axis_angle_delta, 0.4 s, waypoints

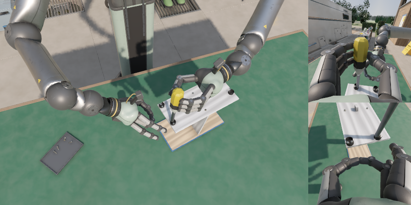R 549 -115 945, 13 78 -61, 99 -6 13, 0, tips 0 -8 128, 23 77 145, 0 4 130, -23 78 145. L 598 -55 1108, 26 -97 2, -97 -26 -1, 27, tips 0 24 145, 23 -21 146, 0 -20 146, -23 -20 147. Base. Camera 863 -233 1634, -46 18 -87, 33 94 2

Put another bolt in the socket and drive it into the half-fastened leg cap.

right position: 0.0 0.0 0.0; thumb: 0.0 0.4 -0.2; index: 0.0 0.0 0.1; middle: 0.0 -0.7 -0.4; ring: 0.0 0.1 0.0
left position: 0.0 0.1 -0.6; rotation: 0.50 0.87 -0.02 0.2; gripper: 1.2; thumb: 0.0 -2.4 -0.9; index: 0.0 1.3 -0.4; middle: 0.0 1.2 -0.4; ring: 0.0 1.5 -0.5
